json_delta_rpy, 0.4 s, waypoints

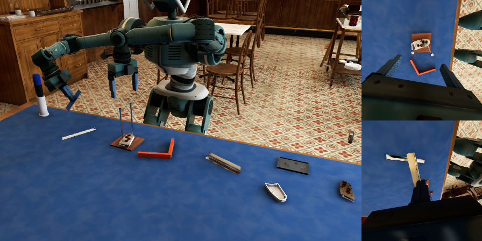R 430 -291 157, -16 50 -85, -99 -7 14, 0. L 423 -12 238, 0 0 -100, -97 25 0, 100. Base. Camera 1353 665 670, -81 -38 -44, -43 90 1

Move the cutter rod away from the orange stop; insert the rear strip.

{"right": {"position": {"x": -72.6, "y": 69.8, "z": 25.2}, "rotation": {"roll": 23.8, "pitch": 4.7, "yaw": 11.3}}, "left": {"position": {"x": -1.0, "y": -3.8, "z": -18.1}, "rotation": {"roll": -0.1, "pitch": 0.4, "yaw": 7.3}}}
